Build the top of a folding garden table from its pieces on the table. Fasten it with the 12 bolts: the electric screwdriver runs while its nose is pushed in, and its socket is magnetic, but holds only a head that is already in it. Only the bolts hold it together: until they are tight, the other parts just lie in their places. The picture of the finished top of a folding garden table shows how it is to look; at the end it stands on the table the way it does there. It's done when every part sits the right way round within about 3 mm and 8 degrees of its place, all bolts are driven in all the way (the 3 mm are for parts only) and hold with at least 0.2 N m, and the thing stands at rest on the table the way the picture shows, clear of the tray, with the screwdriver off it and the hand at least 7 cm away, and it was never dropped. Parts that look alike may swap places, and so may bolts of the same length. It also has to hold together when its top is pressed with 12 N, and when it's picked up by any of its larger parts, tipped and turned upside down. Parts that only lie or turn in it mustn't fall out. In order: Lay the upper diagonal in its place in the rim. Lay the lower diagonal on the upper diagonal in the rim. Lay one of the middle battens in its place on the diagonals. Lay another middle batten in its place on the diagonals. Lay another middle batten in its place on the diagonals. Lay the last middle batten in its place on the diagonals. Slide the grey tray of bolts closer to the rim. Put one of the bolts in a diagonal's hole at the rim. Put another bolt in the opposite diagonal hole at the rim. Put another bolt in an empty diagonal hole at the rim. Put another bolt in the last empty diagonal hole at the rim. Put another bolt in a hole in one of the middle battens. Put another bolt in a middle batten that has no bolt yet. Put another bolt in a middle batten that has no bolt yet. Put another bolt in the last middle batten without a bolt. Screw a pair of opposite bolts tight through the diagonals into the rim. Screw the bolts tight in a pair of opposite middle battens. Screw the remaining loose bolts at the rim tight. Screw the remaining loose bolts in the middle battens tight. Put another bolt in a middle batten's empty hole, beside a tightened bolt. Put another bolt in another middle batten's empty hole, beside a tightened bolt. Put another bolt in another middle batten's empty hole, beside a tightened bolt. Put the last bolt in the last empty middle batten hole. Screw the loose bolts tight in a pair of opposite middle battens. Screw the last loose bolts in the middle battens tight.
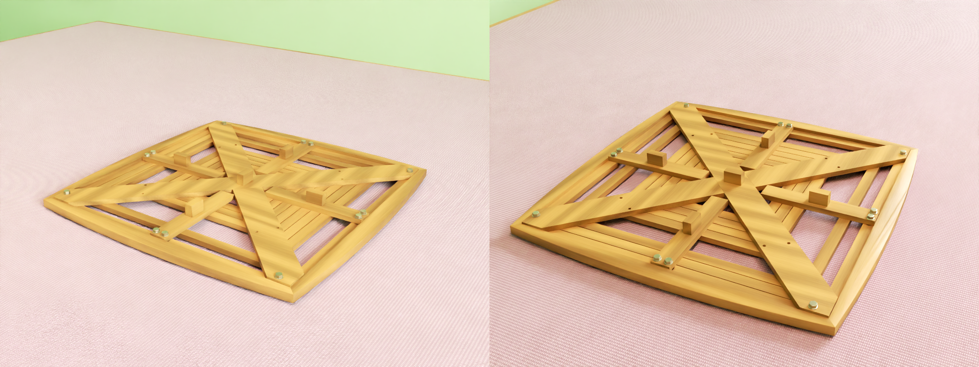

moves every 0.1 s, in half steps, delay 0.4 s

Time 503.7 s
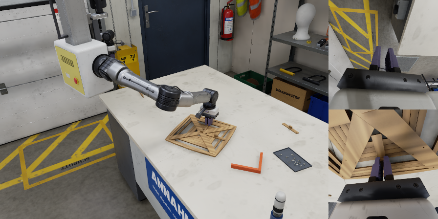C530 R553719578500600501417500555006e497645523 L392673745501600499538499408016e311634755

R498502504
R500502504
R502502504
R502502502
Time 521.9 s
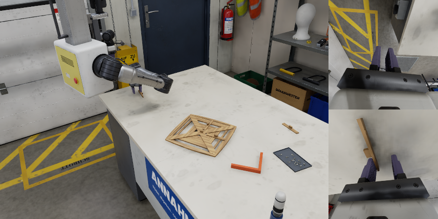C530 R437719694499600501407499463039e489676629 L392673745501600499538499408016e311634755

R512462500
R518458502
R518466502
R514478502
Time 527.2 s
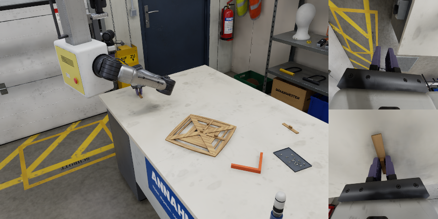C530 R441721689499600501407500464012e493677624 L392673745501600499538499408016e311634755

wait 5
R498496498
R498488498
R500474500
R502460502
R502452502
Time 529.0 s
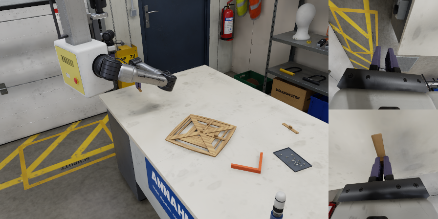C530 R441708689499600501407500464006e495671626 L392673745501600499538499408016e311634755

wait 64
R502500496
R508500488500498500500
R518498474498496500500
R529498458498492500500
R541498441500490500500
R551500427500490500500
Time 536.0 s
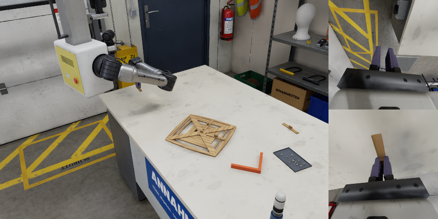C530 R441707688499600501407500464006e495671626 L392673745501600499538499408016e311634755

R555500421500488500500
R555498421498488500500
R555498423498488500500
R555500423500488500500
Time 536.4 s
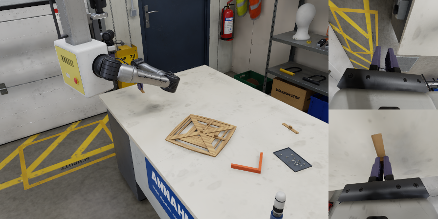C530 R447707680499600501409500459006e501670617 L392673745501600499538499408016e311634755

R557500419500486500500
R557500419498486500500
R557500419498488500500
R555500421500488500500
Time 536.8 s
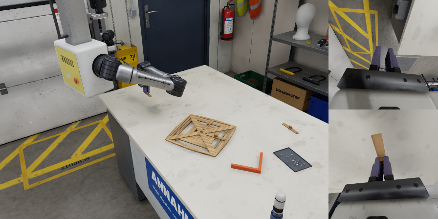C530 R459707662499600500413499451006e509666597 L392673745501600499538499408016e311634755

R555500423500488500500
R555500421500488500500
R555498419500488500500
R557498417498488500500
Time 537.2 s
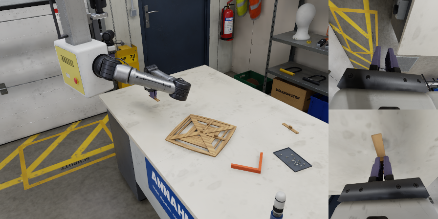C530 R472707644499600500418499442006e513660573 L392673745501600499538499408016e310634755

R557500419498488500500
R555500423500488500500
R555498423500488500500
R557496421500488498500
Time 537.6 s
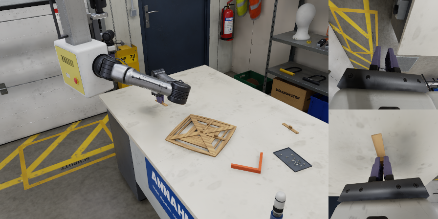C530 R483706626499600501424499435006e510652549 L392673745501600499538499408016e311634755

R557498419500488500500
R557500417498486500500
R557500419498488500500
R557498423500488500500
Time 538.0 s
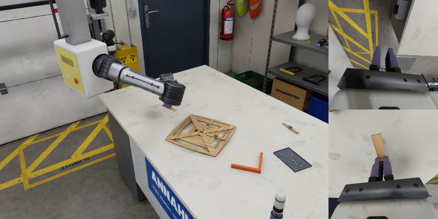C530 R496706609499600500431499428006e502641529 L392673745501600499538499408016e311634755

R551502431500488500500
R541510439500490498500
R531520454500492498500
R518528472
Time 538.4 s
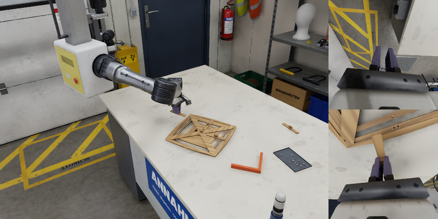C530 R510706588498600500439499421006e490629513 L392673745501600499538499408016e311634755

R508528486
R502522496
R500514500
R500506500
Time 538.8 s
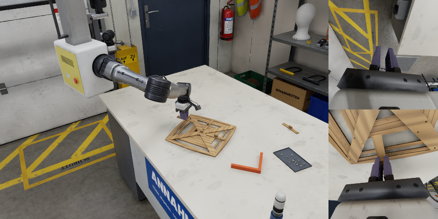C530 R517708577499600500445500417006e487626510 L392673745501600499538499408016e311634755

hold
hold
hold
hold
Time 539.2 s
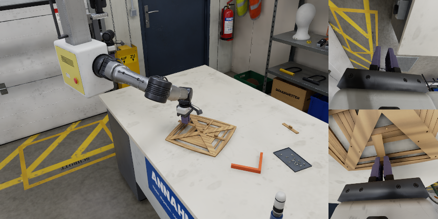C530 R518713575499600500445500417006e487627511 L392673745501600499538499408016e311634755

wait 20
R500502498500498502500
R502504490502498504500
R502508482504500504500
R502512478504500504500
R502514480502500504500
R502514488
R502512496
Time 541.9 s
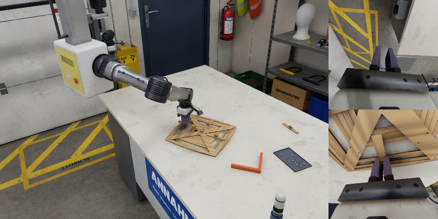C530 R518714574497600501445500416006e487627510 L392673745501600499538499408016e311634755

R504506498
R504502498
R504502498
hold
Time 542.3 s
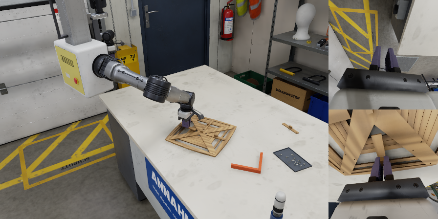C530 R519716570495600503445500416006e486626510 L392673745501600499538499408016e311634755

R502504500498500498500
R500506500498500496500
R500506500498500496500
R500504500
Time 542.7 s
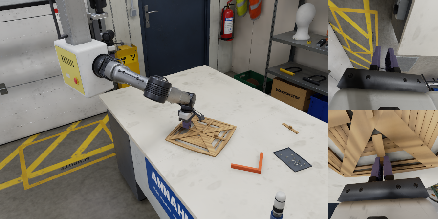C530 R520717570495600503445500416006e486627510 L392673745501600499538499408016e311634755

R500504500498500498500
R498504500
hold
R496504502
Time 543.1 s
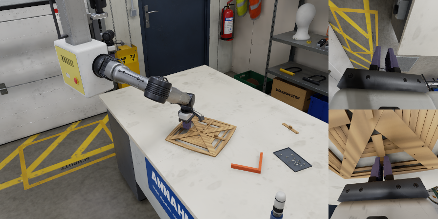C530 R520719570498600501445500416006e487627511 L392673745501600499538499408016e311634755

R498504502
R500504502
hold
R502504500
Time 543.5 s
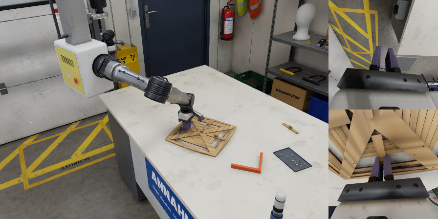C530 R520719570499600500445500416006e487627511 L392673745501600499538499408016e311634755

R502504498
hold
R500504496
R498504496
hold
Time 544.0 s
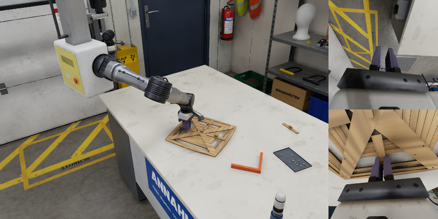C530 R520719570498600500445499416006e487627511 L392673745501600499538499408016e311634755

R496504498
R496504500
hold
R498504500
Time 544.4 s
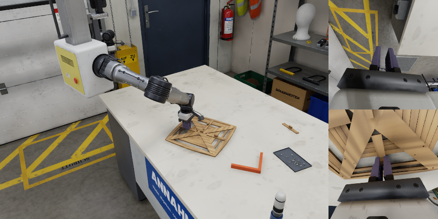C530 R520719570499600501445500416006e487627511 L392673745501600499538499408016e311634755

R500504500
hold
hold
R500502500
hold
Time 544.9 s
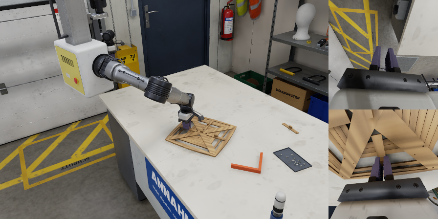C530 R520719570499600500445500416006e487627511 L392673745501600499538499408016e311634755

hold
R500502500500500500520
hold
hold
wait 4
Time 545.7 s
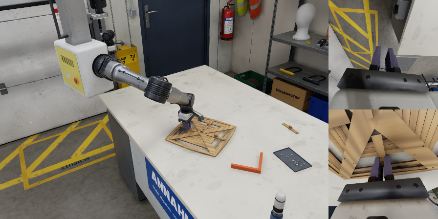C530 R520719570499600500445499416012e487627511 L392673745501600499538499408016e311634755

hold
R500498500
hold
R500494500
R500486500
R496476502
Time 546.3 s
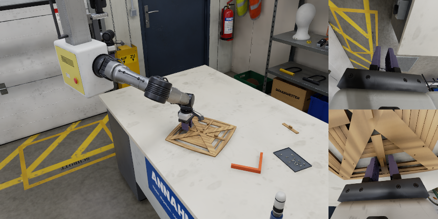C530 R520719570499600500445499416026e487627511 L392673745501600499538499408016e311634755

R488462508e486494488
R480458514
R480466514
R484476510
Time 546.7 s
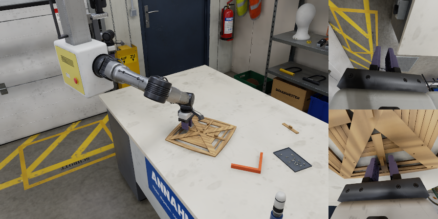C530 R520717570499600500445499416026e487627510 L392673745501600499538499408016e311634755

R492488506
hold
hold
hold
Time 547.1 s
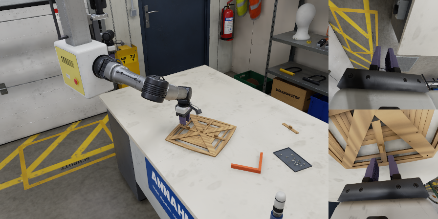C530 R516709572499600500445499416026e484625508 L392673745501600499538499408016e311635755

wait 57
R498498506
R496492514500504500486
R496482528500508500500
R495472542500512500500
R493462558500518500500
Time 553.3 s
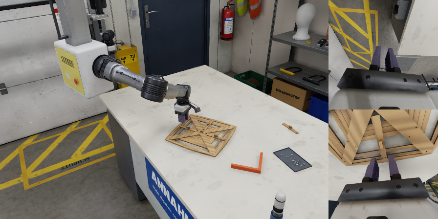C530 R515708573499600500445499416026e483624508 L392673745501600499538499408016e311635755

R493454572500522500500
R493450578500522500500
R491452576500522500500
R491452576500522500500e543520549
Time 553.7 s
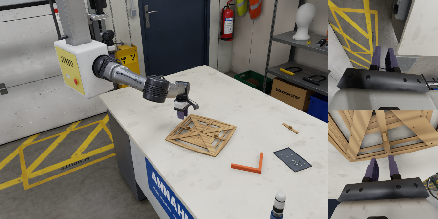C530 R514704579499600500441499419024e486626509 L392673745501600499538499408016e311635755

R491452578500524500500
R491452578500524500500
R491450578500522500500e545516567
R491454572500520500500
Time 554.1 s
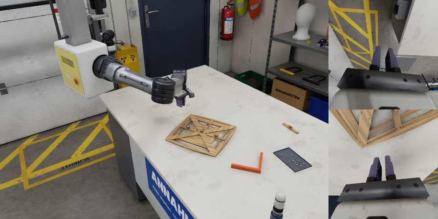C530 R513693595499600500428499431012e494632517 L392673745501600499538499408016e311635755

R493460562502518500500
R495472544502514500500
R496482528500510500500
R498490514
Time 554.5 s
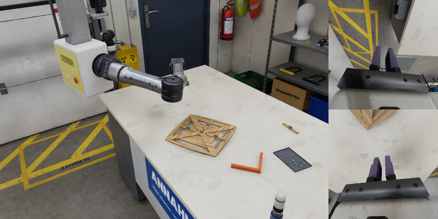C530 R511682613499600500417499444012e504636531 L392673745501600499538499408016e311634755

hold
R500500500
hold
hold
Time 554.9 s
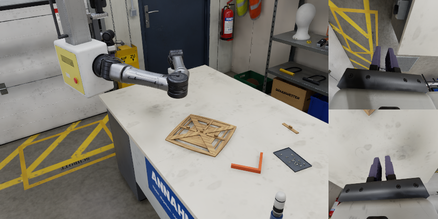C530 R510676623499600501411500454012e509637541 L392673745501600499538499408016e311634755

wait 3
B500500499
B500500496
B501500491
B502499487
B502499483
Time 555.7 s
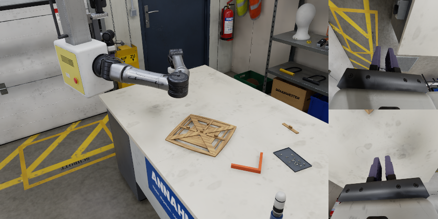C530 R510675624499600501411500454012e509637542 L392673745501600499538499408016e311634755

B503500479
B504500475
B505499471
B505499467
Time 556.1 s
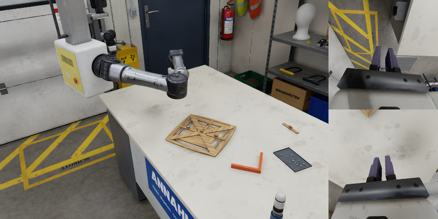C530 R510675621499600501410500456012e508637538 L395673745501600499536499407016e314634756

B506499462
B508499459
B510500455
B511500452
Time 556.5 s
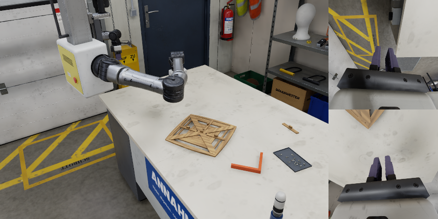C530 R511675612499600501407500463012e503637530 L406673745501600499529499404016e326634762

B512500448
B514500445
R500500500 B516501442
B518503439
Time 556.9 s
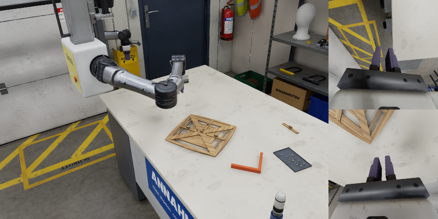C530 R513675597499600501403500475012e494637517 L424673742501600499516499401016e348634769

B520504435
B522504433
B524506430
B525509428
